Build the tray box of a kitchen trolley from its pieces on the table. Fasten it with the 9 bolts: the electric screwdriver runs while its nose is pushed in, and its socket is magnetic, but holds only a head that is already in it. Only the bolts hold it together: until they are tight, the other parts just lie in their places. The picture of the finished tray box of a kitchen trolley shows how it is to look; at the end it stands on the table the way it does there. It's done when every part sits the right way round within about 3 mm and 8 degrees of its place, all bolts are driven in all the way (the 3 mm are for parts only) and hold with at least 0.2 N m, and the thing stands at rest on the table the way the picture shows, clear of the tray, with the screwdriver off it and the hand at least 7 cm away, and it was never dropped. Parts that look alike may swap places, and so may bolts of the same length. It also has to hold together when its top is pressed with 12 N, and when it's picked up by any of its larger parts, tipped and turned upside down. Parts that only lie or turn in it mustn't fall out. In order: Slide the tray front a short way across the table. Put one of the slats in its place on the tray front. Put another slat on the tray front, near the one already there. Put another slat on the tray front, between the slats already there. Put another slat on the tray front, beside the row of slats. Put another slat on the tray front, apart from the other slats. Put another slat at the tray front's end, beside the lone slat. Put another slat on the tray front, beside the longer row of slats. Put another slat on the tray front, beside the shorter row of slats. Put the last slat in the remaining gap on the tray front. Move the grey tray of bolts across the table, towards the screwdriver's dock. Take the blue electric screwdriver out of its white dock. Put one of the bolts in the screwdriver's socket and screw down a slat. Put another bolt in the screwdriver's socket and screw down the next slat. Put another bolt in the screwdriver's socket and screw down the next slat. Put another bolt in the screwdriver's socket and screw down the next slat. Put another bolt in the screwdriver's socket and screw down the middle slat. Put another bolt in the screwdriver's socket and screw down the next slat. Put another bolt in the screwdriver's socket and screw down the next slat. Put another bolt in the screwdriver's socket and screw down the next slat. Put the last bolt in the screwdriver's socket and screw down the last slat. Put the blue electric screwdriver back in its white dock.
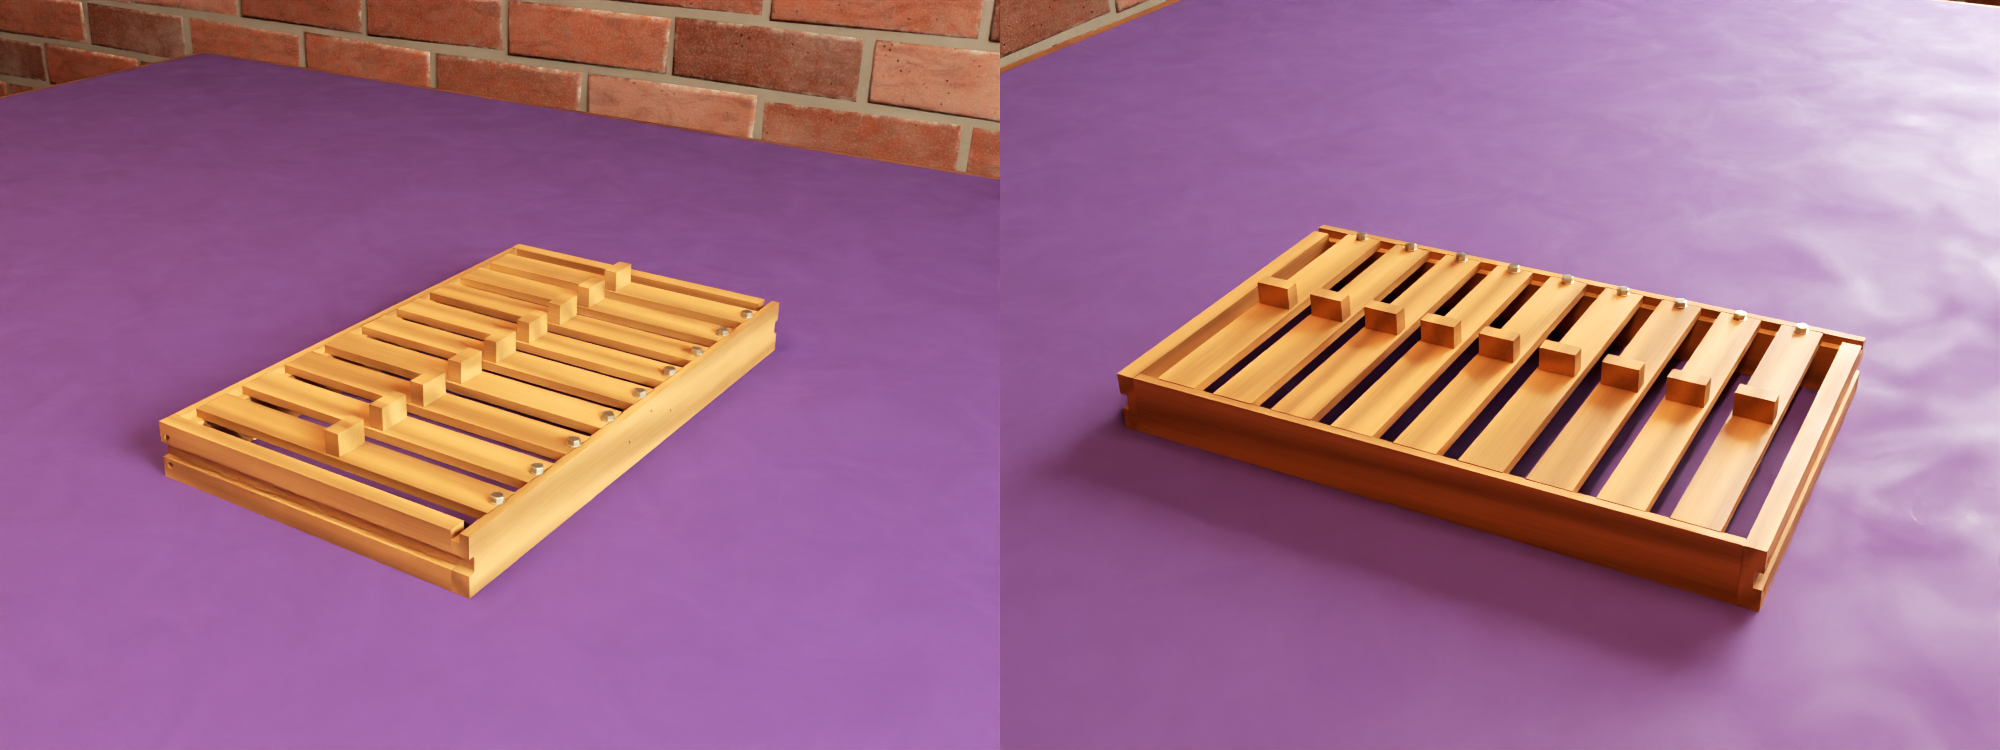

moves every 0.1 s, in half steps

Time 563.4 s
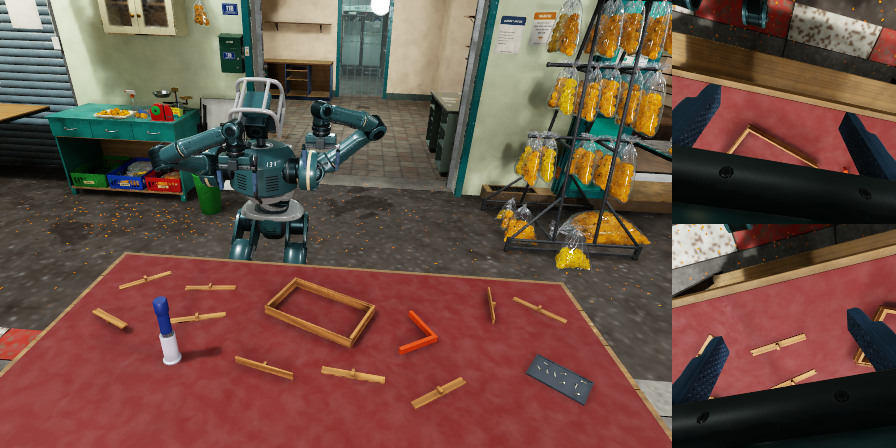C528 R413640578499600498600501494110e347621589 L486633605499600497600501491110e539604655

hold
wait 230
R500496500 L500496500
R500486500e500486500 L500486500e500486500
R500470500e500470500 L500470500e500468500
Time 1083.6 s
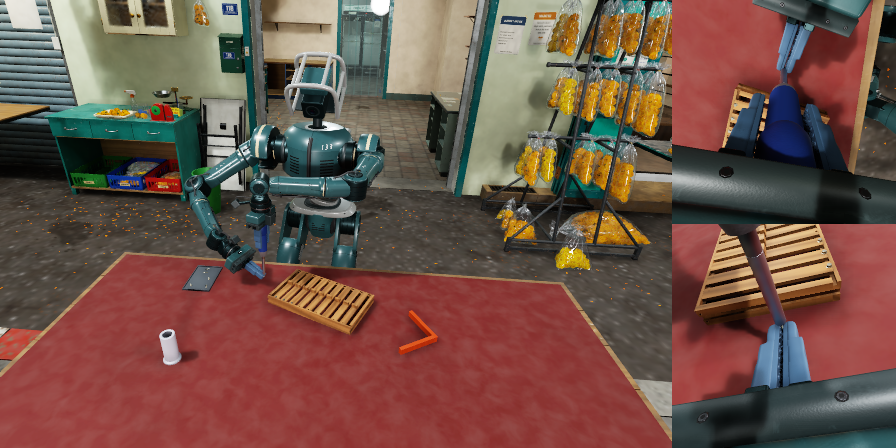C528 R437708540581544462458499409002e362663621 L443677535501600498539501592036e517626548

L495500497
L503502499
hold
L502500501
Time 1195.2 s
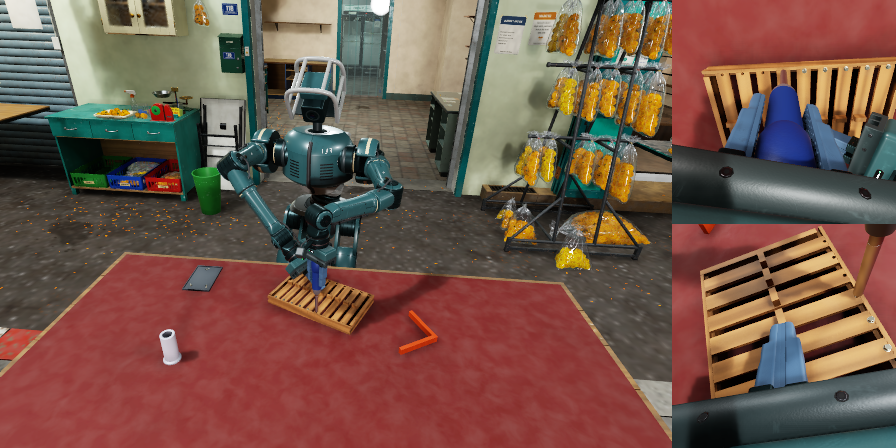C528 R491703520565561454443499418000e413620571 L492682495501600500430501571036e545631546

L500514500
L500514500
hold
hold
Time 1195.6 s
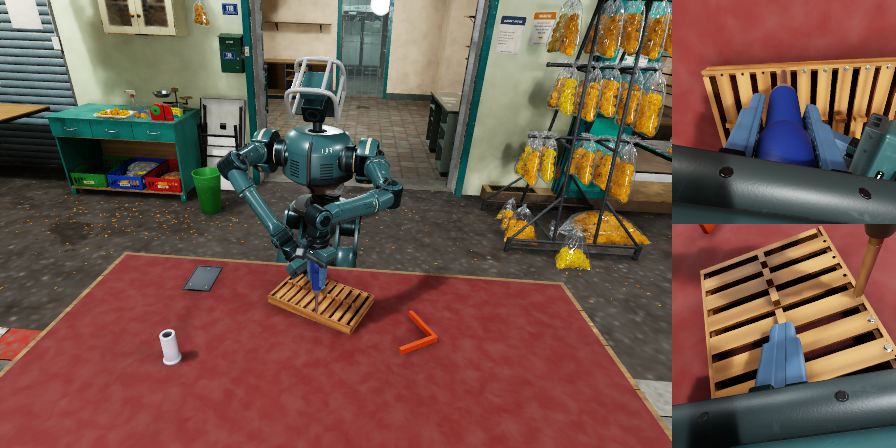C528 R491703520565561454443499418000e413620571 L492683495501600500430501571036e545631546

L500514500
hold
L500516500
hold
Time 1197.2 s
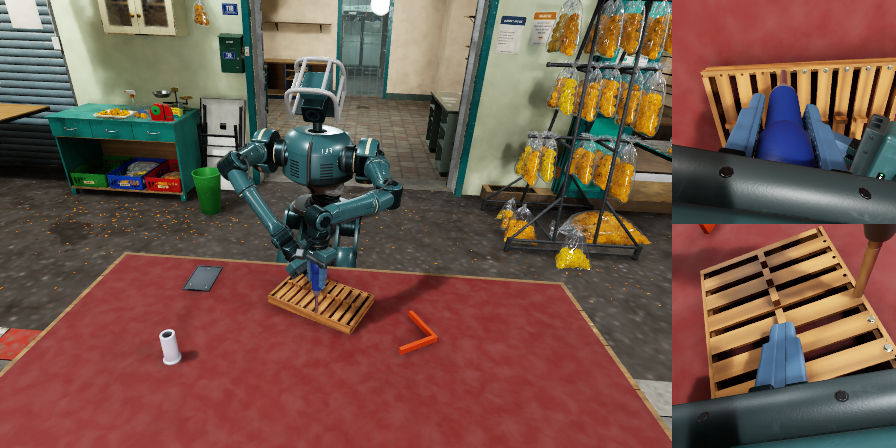C528 R491703520565561454443499418000e413620571 L492683495501600500429501571036e545631546

hold
hold
hold
hold
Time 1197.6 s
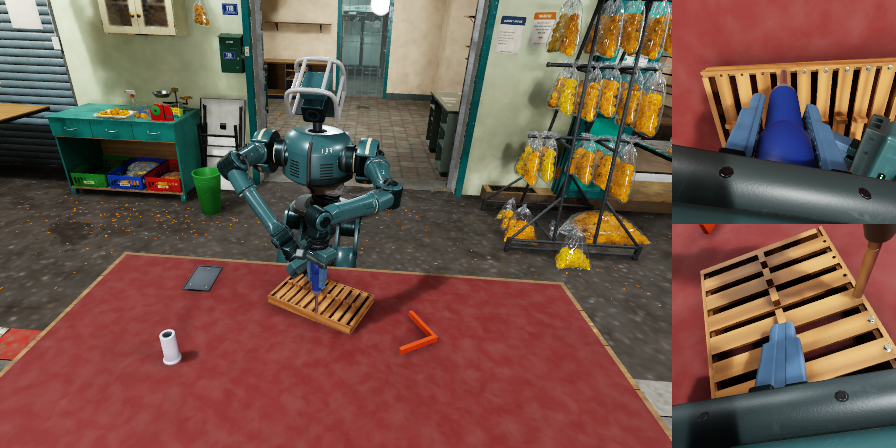C528 R491703520565561454443499418000e413620571 L492683495501600500429501571036e545631546

hold
L500516500
hold
hold
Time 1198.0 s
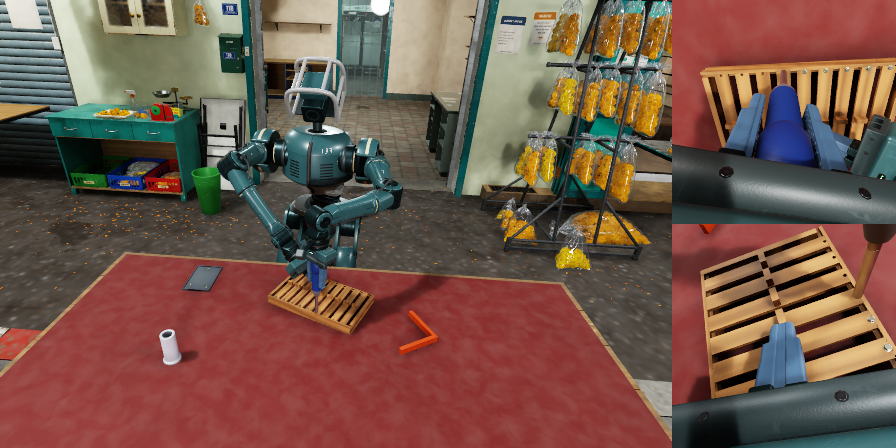C528 R491703520565561454443499418000e413620571 L492684495501600500429501571036e545631546

hold
hold
hold
hold
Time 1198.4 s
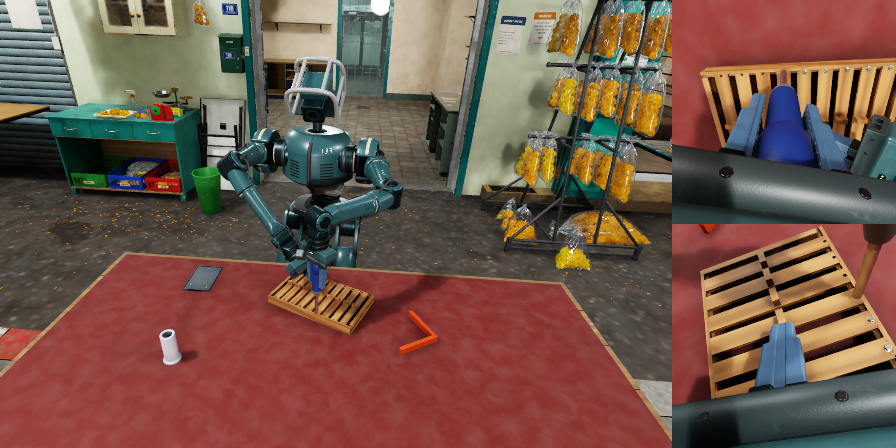C528 R491703520565561454443499418000e413620571 L492684495501600500429501571036e545631546

hold
L500516500
hold
hold
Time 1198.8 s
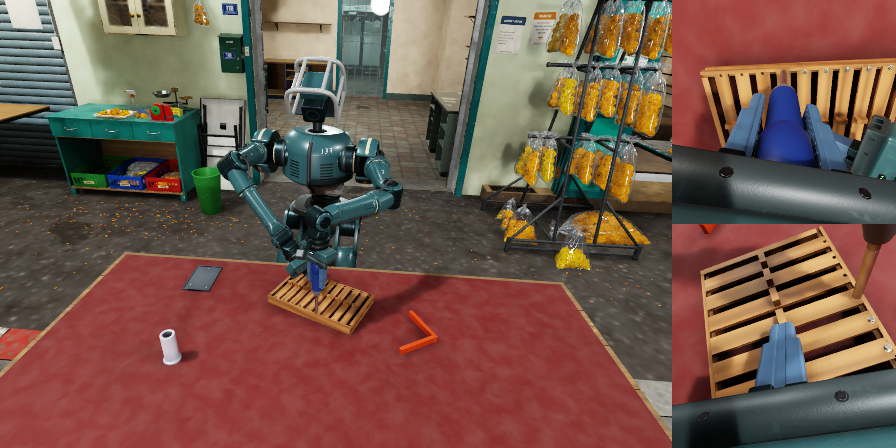C528 R491703520565561454443499418000e413620571 L492684495501600500429501571036e545632546

hold
L500514500
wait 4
Le497516501
hold
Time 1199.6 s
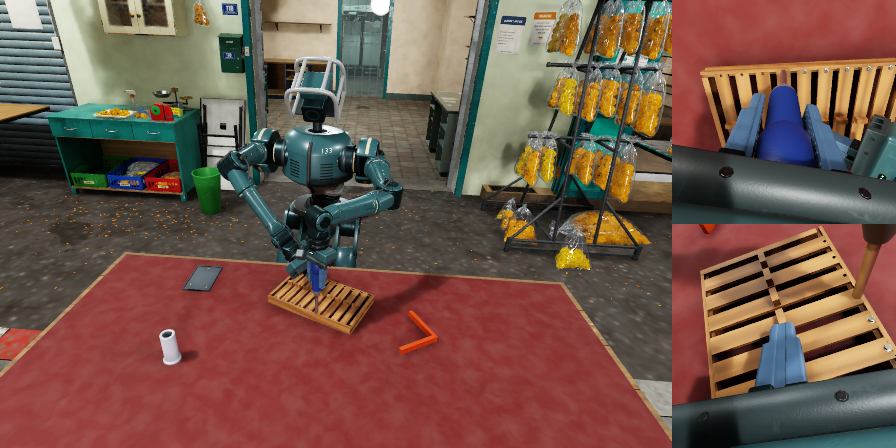C528 R491703520565561454443499418000e413620571 L492684495501600500429501571036e545632546

hold
hold
hold
hold
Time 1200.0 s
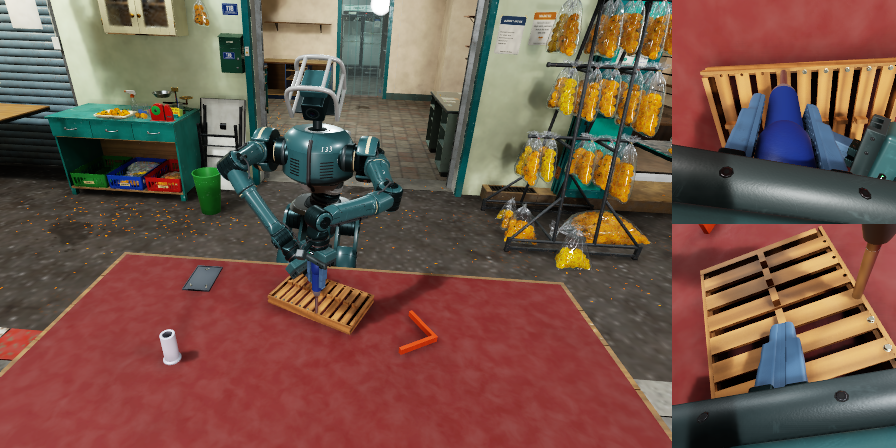C528 R491703520565561454443499418000e413620571 L492684495501600500429501571035e545633546

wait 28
R501504498 L500512500
R499510497 L498508499
R499514497 L498502499
R499514497 L498496499
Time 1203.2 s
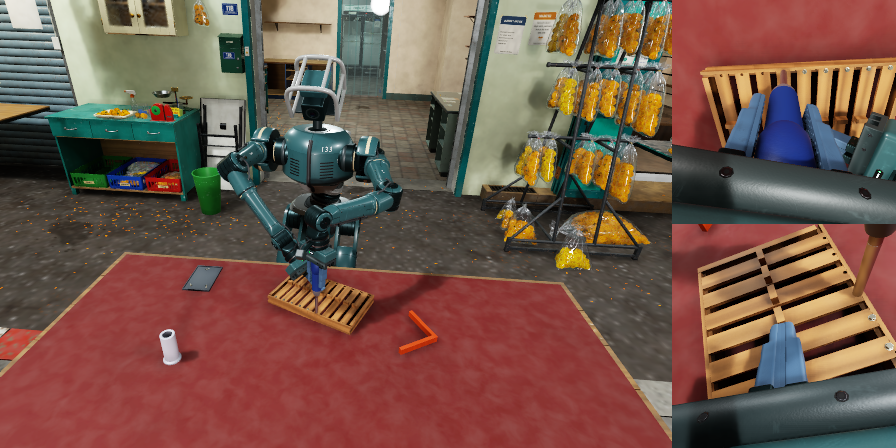C528 R491705520565561454443499418000e413621571 L492683495502600500429501571035e545633546

R500510500 L500494500
L500494500
L500492500
L500488500
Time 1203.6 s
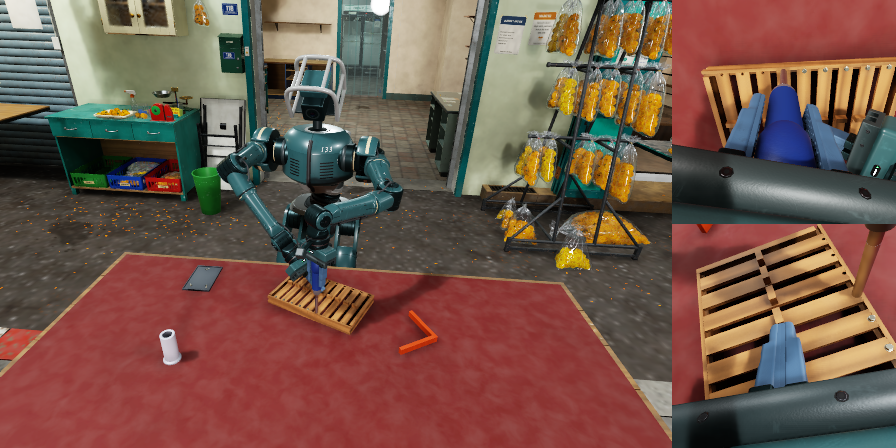C528 R491705519565560454443499418000e413622571 L492683495501600500429501571035e545632546

L500482500
L500478500
R501506503 L498480499
R501500503 L500476500
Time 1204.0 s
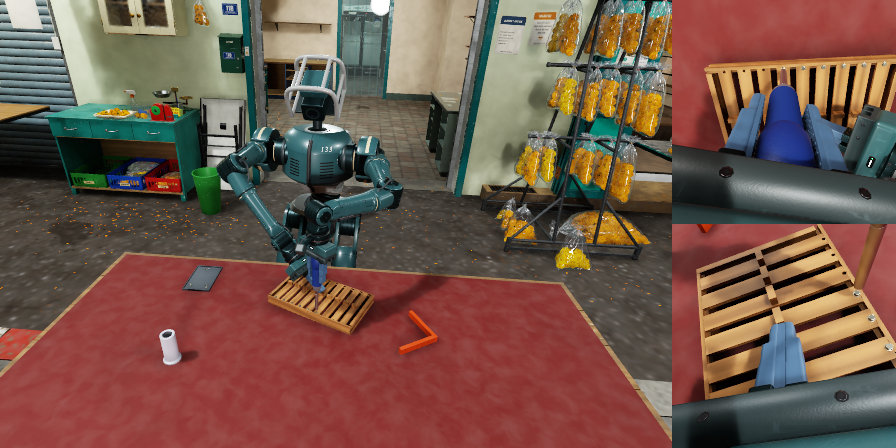C528 R491705519565560454443499418000e413622571 L492679495501600500430501571035e545630546

R502494501 L500478500
R500486500 L500486500
R492482502503500502500
R479478503507502505500
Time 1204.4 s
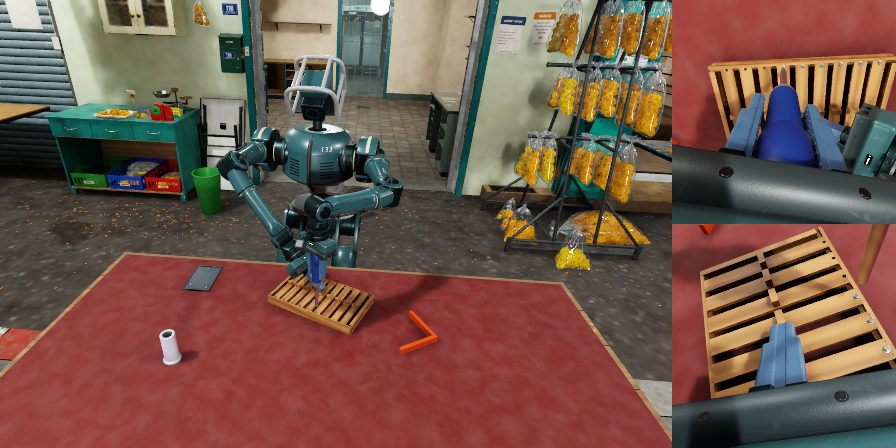C528 R491702519565561455443500418000e413619571 L492676495501600500430501571035e545629546

R459480506513502506514
R436484509519502511510
R416492513526504515500
R405500515529504517500
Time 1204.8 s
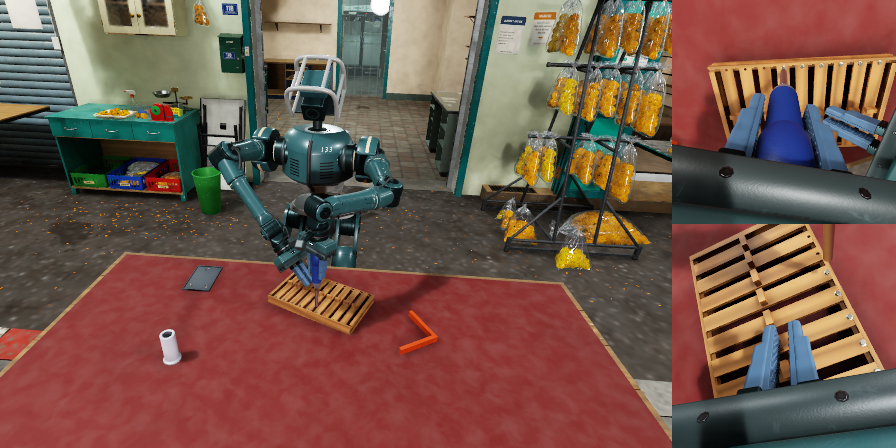C528 R478698521559572462441506420010e405611574 L492676495501600500430501571035e545629546

R399504516531504519500 L498494503500502500500
R398506518530506520500 L492488509500506500500
R398506518530508520500 L478482521500516500500
R401506517530508520500e464494517 L464478536500526500500
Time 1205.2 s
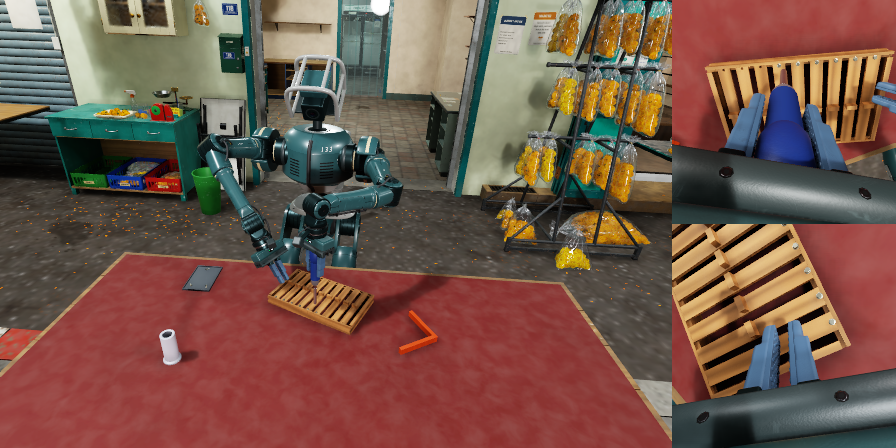C528 R457698524546586477435515425010e396607578 L490674497501600500434501575036e544628546

R399506516530506523500e459508518 L446482548500538500500
R398504515529506525500e457518517 L432488558500546500500
R396504514528508524500e459522518 L426494563500552500500
R394506517528510524500e463526516 L425498568500554500500
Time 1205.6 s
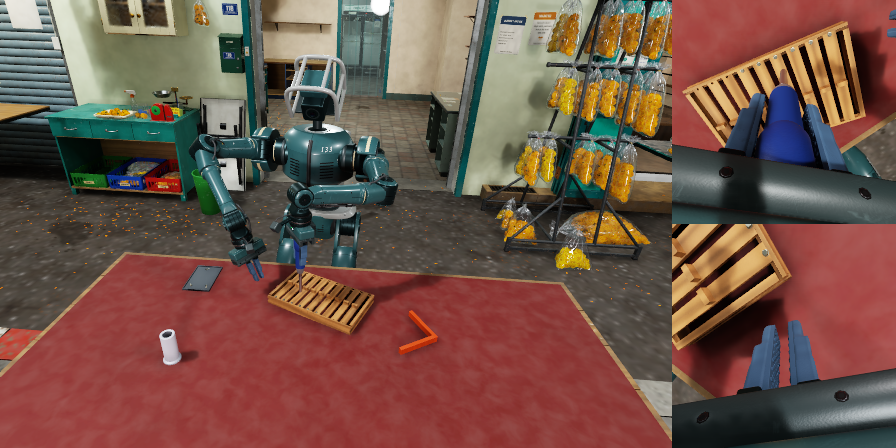C528 R436698526530595495429519432010e386610582 L476672508501600499461501592036e539627546

R394506517526510525500e465532515 L425500568503554499500
R394502517526508525500e469534513 L424496565502552501500
R396500518526508525500e476532510 L424494565500552500500
R397500520524510526500e484526506 L423494566500554500500
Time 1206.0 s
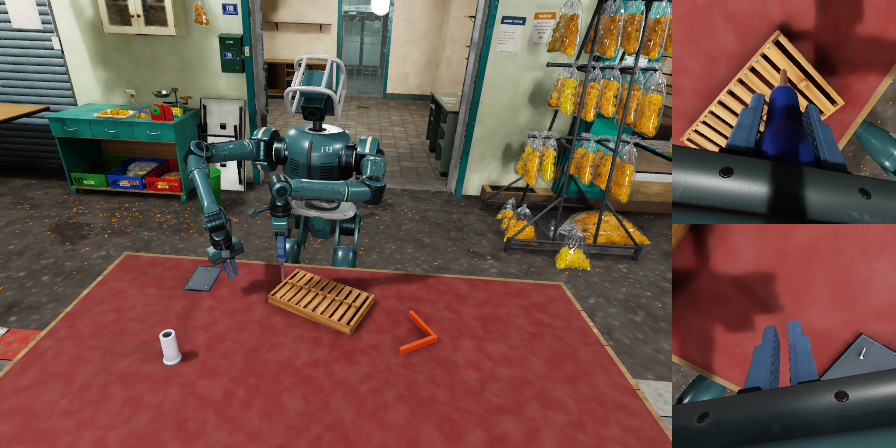C528 R414698529513598512421518441010e380617585 L460671521501600499500501600036e529627546

R400500519522510527500e493520503 L427500564500550500500
R400498519522508527500 L435504557501546503500
R403500518522508527500e503520495 L450506546501536503500
R407506516521508529500 L467506531502524501500
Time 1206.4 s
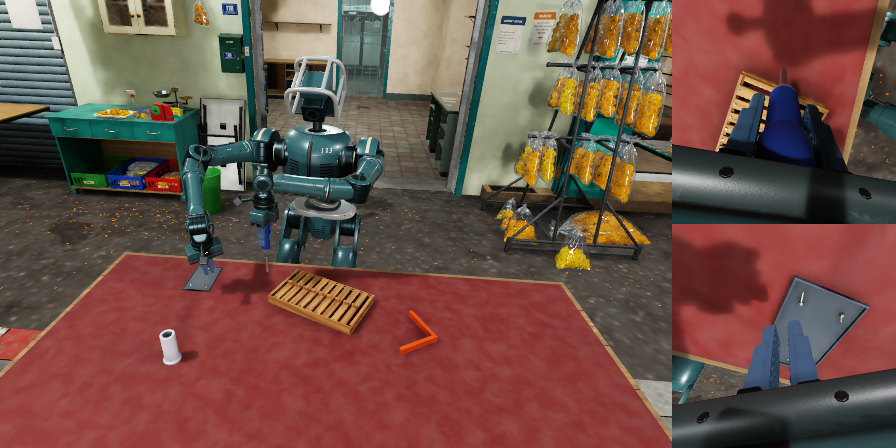C528 R394698533495596528414510449010e379621585 L446672533500600499533501594035e518628548

R417518516518506527500e508532491 L482504516500514500500
R432526512513504521500
R451534508510504514500
R472536502506502509500
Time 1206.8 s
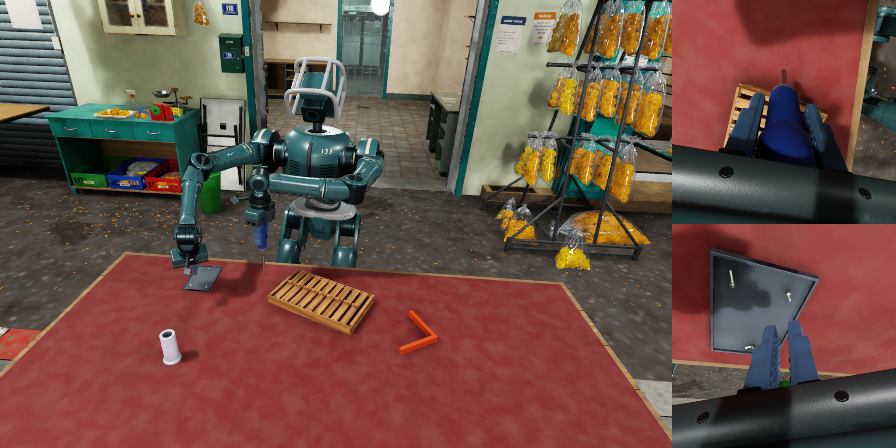C528 R379704535482590539411502454010e381628583 L443673535500600499539501592035e516629549

R487532501
R496522502
R499512502
hold
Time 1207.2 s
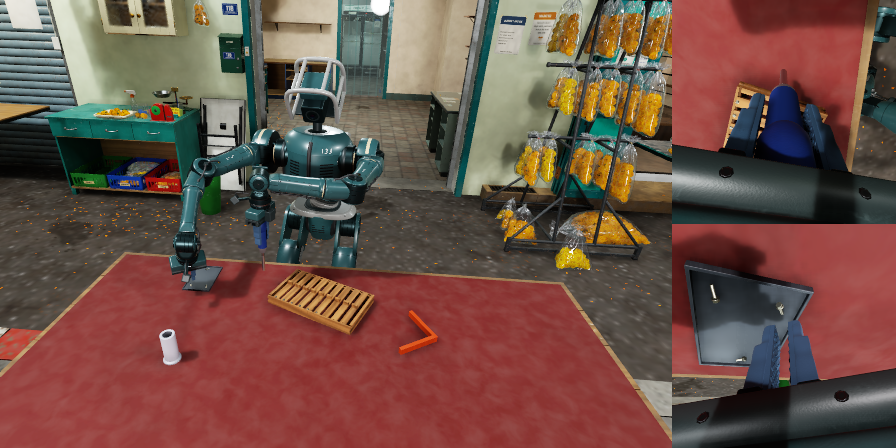C528 R378709535481590540411501454010e382631583 L443673535500600499539501592035e516629549

L500500500
hold
hold
hold
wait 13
